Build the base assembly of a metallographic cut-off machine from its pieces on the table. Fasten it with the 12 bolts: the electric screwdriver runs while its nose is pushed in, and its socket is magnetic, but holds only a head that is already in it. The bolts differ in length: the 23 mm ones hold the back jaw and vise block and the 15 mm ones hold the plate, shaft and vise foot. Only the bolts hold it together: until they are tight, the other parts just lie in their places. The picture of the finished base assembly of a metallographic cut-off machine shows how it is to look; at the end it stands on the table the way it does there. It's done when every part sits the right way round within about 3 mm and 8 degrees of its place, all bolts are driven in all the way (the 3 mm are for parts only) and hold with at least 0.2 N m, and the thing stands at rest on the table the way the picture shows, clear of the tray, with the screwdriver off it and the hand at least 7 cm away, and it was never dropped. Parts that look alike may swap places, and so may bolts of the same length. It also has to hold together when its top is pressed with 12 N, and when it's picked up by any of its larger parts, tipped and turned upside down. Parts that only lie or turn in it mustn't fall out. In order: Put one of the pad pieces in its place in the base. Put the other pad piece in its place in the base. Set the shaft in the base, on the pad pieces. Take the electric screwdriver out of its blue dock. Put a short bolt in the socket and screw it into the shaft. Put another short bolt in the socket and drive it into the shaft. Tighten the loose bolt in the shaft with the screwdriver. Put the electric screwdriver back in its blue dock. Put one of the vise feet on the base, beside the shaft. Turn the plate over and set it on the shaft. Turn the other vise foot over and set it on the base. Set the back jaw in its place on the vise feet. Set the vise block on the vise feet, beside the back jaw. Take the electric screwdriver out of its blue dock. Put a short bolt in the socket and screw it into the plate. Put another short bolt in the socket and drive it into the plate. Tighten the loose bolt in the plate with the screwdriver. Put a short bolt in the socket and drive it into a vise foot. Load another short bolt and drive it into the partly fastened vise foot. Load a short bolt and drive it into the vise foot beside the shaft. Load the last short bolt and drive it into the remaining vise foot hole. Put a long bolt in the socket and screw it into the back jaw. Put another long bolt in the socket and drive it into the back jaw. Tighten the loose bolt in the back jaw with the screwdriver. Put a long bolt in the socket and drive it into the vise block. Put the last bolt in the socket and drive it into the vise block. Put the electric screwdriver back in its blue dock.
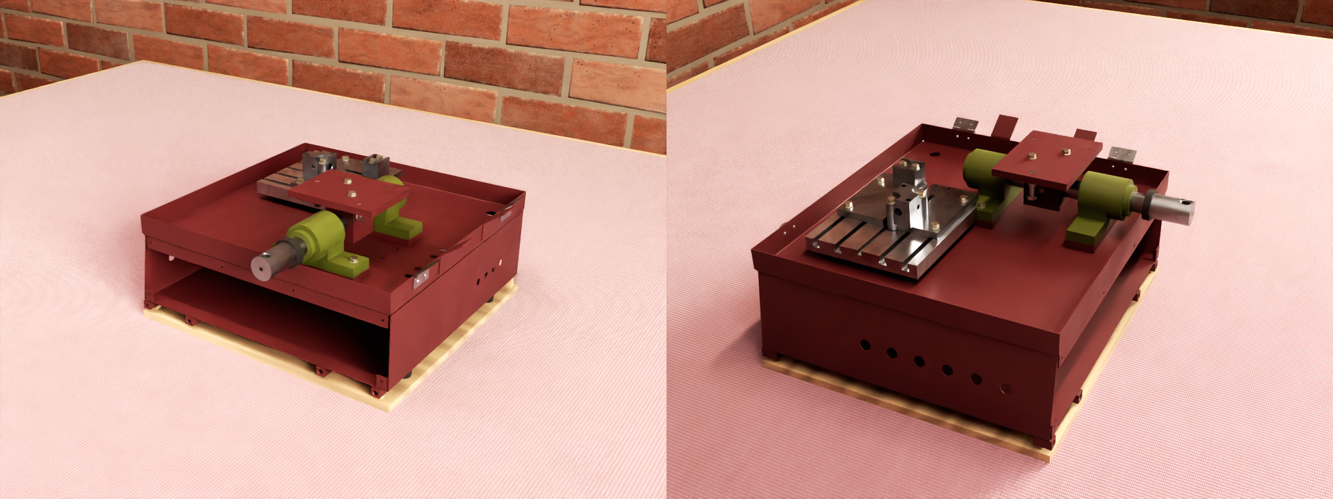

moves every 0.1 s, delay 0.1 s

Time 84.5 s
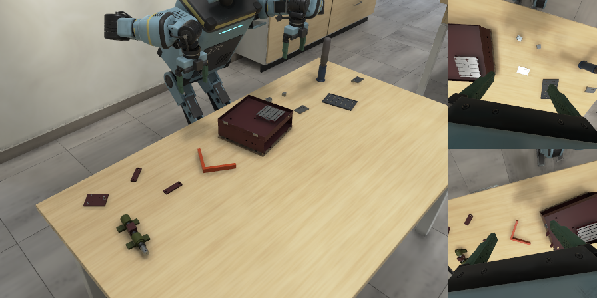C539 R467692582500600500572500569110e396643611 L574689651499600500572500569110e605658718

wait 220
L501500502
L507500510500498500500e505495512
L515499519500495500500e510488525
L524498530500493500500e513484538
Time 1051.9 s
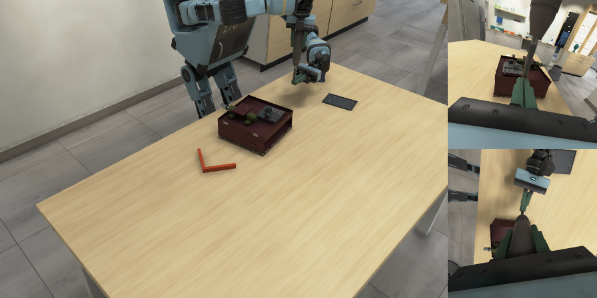C539 R575674636500600499596500473036e506625602 L575717636428509431430499572002e608705751

R499501501
R499499500
hold
hold
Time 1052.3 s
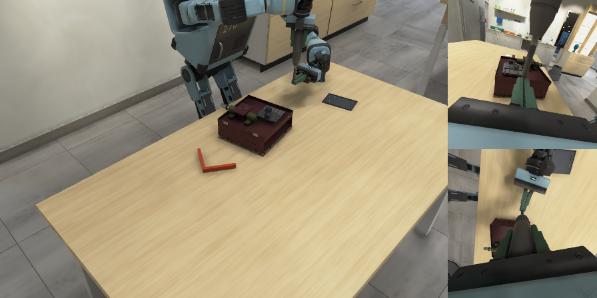C539 R575674636500600499596499473036e506624602 L575717636429509431430499572002e608705751

hold
R499501501
hold
hold
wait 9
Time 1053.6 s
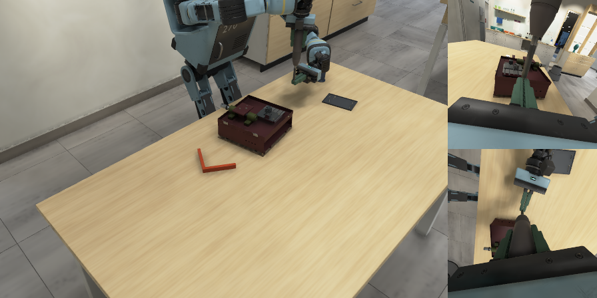C539 R574674636501600499596499473036e505624602 L575717636428509431430499572002e608705751

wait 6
R500502500 L500498500498500502500
R500504500 L499498500494500506500
R499506500 L498498500493500507500
hold
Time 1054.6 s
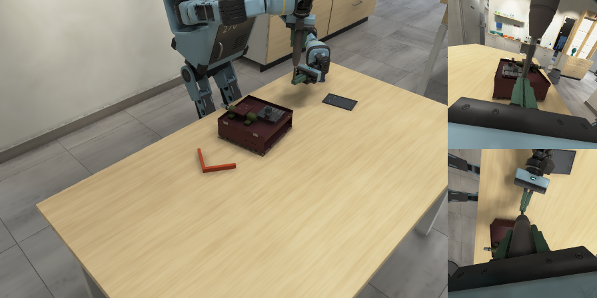C539 R575674636500600500596500473036e506625602 L574717636428502430430499572002e606707751

hold
hold
R500501501
R501498501
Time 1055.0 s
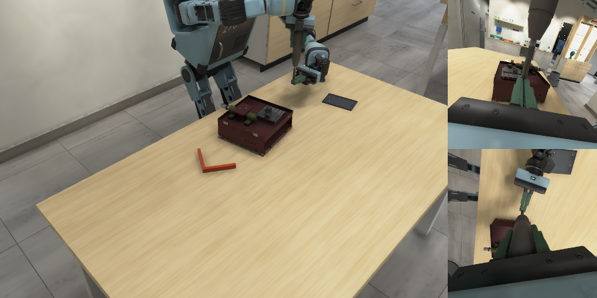C539 R574675636500600500596500473036e505625602 L574716636428500431431500572002e604709751

R501497500
R500498500
L500499500
hold
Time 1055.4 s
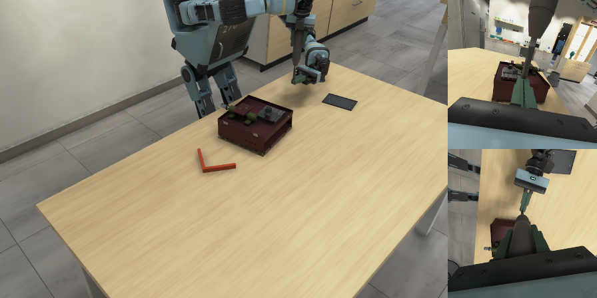C539 R575674636500600500596500473036e506624602 L574716636428500430430500572001e604709751

hold
hold
hold
hold
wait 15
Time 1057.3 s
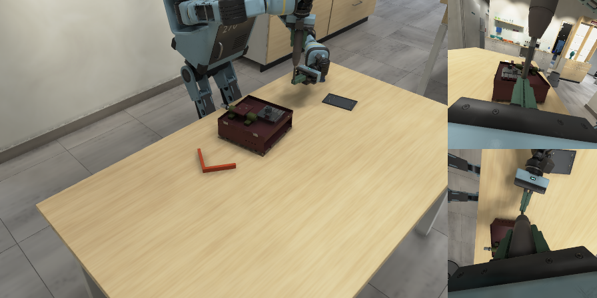C539 R575674636500600500596500473036e506624602 L574716636428500430430500572001e604709751

hold
L500500500500500500514
L500500500500500500512
hold
hold
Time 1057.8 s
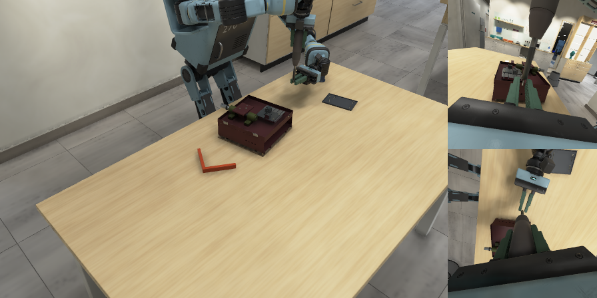C539 R574674636500600500596500473036e506625602 L574716636428500430430500572013e604709751

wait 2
R500498500
R500496500
R501492500
R501488500
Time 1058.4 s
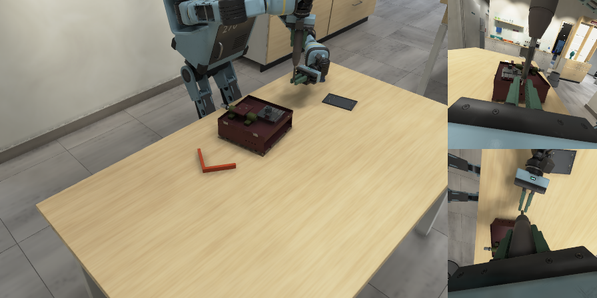C539 R575674636500600500596500473036e506625602 L574716636428500430430500572013e604709751

R501485501
R500484501
R500485501
R500490501
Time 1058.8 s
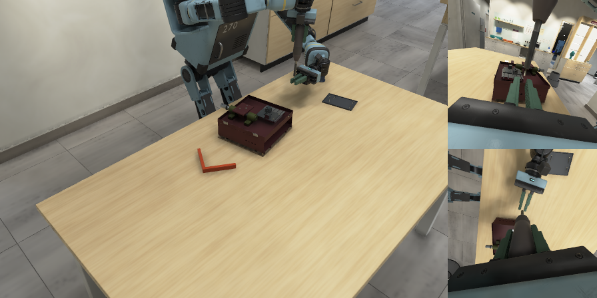C539 R575668637500600500596500473036e506622603 L574716636428500430430500572013e604709751

R500495500
hold
R500498500
hold
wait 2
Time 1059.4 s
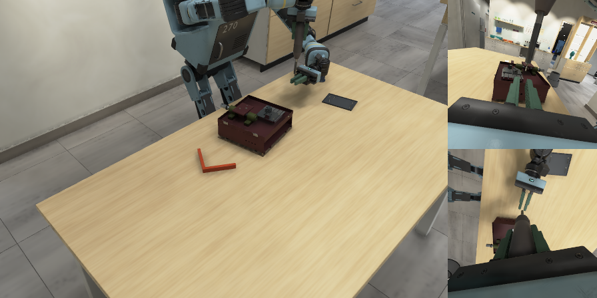C539 R575666637500600500596500473036e506621604 L574716636428500430430500572013e604709751

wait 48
R494500495e492497495 L505501504503500502500
R485502487 L513504509508500503500e511492509
R476504477 L517508512519499506500
R469502470 L519506510529497509500
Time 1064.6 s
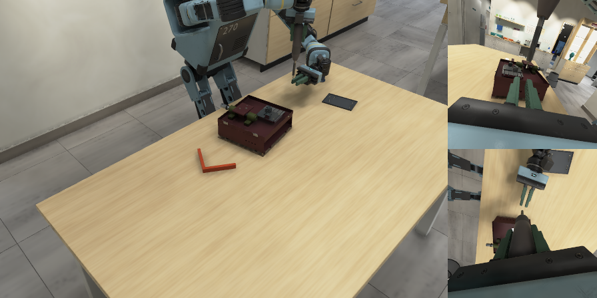C539 R572668634500600500596500473036e503621601 L577718638428502430431493572013e606708753

R463512466 L517517512537495512500
R461509465 L520513511538492512500
R461506466 L520512512539490512500
R460506467 L519513513538488512500
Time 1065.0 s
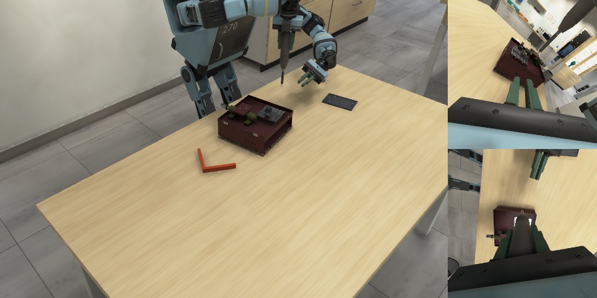C539 R557671620501600500596499473036e486624592 L585722643431525432431450552013e617695756

R464505471 L520513512537485511500
R472505475 L521513512536482510500
R482505483 L522512512535479509500
R490506490 L522513513534476508500
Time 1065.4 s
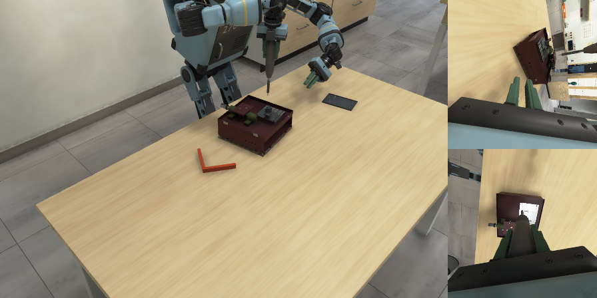C539 R542674607500600500596500473036e468629586 L594728648439550439436423501013e624681756

R495506496 L522513513533474508500
R498504499 L521512513532474507500
R500502500 L521511512531473506500e507472488
R501501500e500498500 L521510511530472505500
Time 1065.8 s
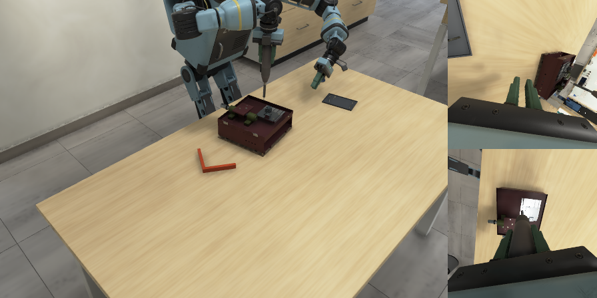C539 R539677604500600500596500473036e465631585 L603734653453572449456431443013e628669755

L521510511529470504500
L521511512528469502500
L521509512526468500500
L521511514524466498500e498481483
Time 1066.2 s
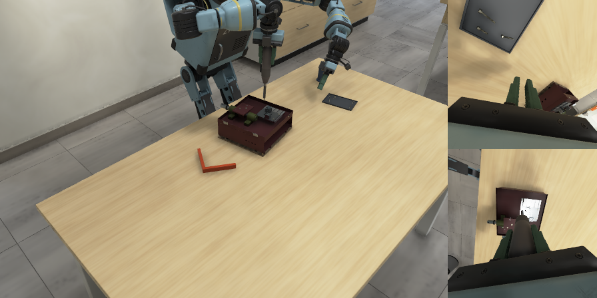C539 R539677604500600500596500473036e465630585 L612738658466588466493462408013e630660748

L522510514521465496500
L524509513520464494500
L521512514518464493500
L520508511515465492500
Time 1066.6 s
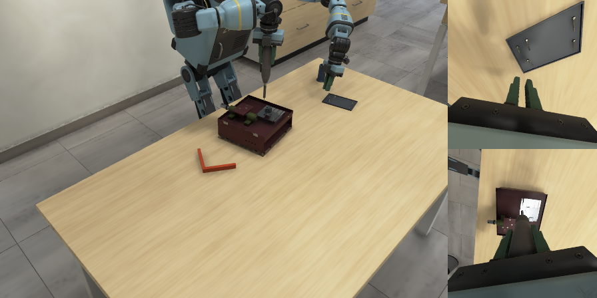C539 R539677604500600500596500473036e465630586 L622743665484598485542493410013e629653741

L516506510512471492500
L512504508508479494500
L507502505504489496500
L503501502502496498500
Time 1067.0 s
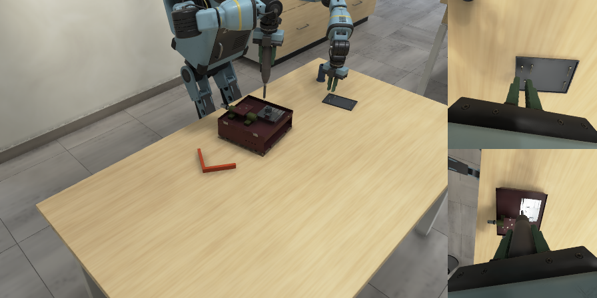C539 R539677604500600500596500473036e465630586 L629746669498600499576501435013e628651736

hold
hold
hold
hold
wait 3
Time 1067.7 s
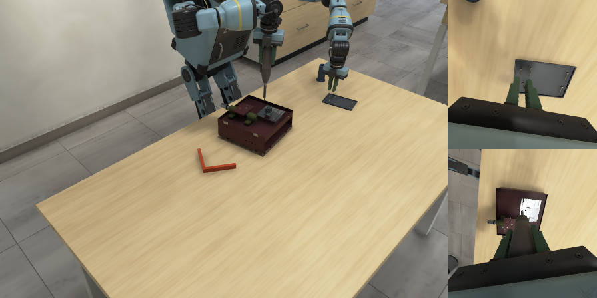C539 R539677604500600500596500473036e465630586 L630746669500600501578501437013e628650735

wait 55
L500501501500500501497
R500502501 L499508502503500504500
R500505501 L497516503507500508500
R500509501 L496520502507500508500
R500511500 L498518501504500506500
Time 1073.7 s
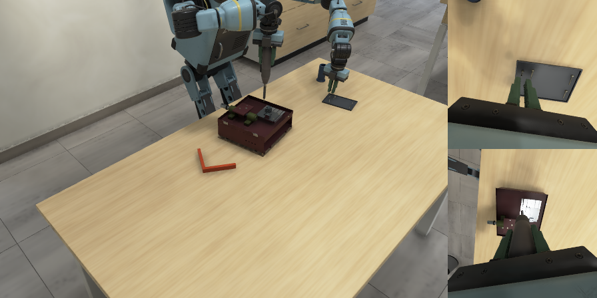C539 R539679604500600500596500473036e465630586 L629750670494600506578509437010e627654733

R500512500 L499513500502500503500
R501511501 L500508500
R501509501 L500504500
R501507500 L500502501
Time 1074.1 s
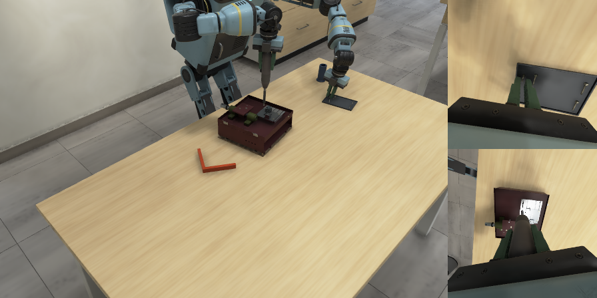C539 R540684604500600500596500473036e465633585 L629756670488599510577516438010e626659729

R501504500 L501501500
R500503500 L502500500
R500502500 L503500499
R500501499 L503500499
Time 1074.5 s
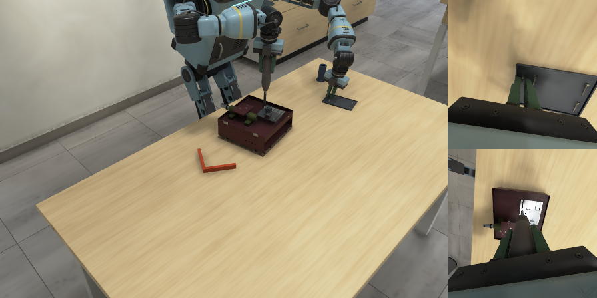C539 R540687604500600500596500473036e465634585 L629756670488599510577515438010e625660729

R500500499 L502500499498500497500
R501500499 L501501499496500495500e503492504
L500501499494500493500
R501499501 L499502500493500492500
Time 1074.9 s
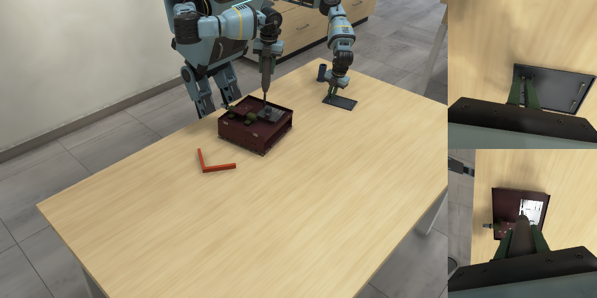C539 R540688604500600500596500473036e465635585 L630756670492599507578511438010e626658730

R500500502 L499501500495500495500
R499500502 L500500500498500498503
R498500501 L500500500500500500503
R498500499 L500500500501500500487
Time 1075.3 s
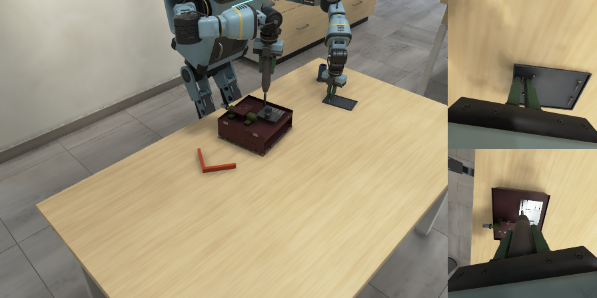C539 R540688604500600499596499473036e466635585 L630757670500600500578500437013e627656732

hold
R499500499 L499500500500500500500
hold
R500500499
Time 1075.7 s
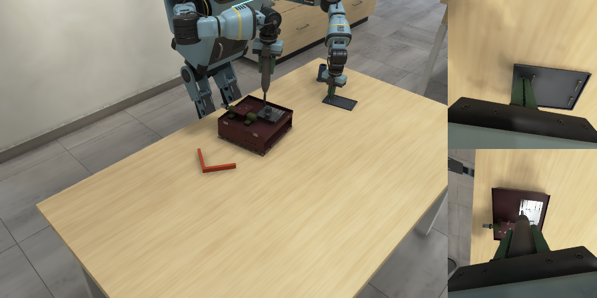C539 R540688604501600500596499473036e465635585 L630757670500600500578500437002e627656732

R501500500
hold
hold
hold
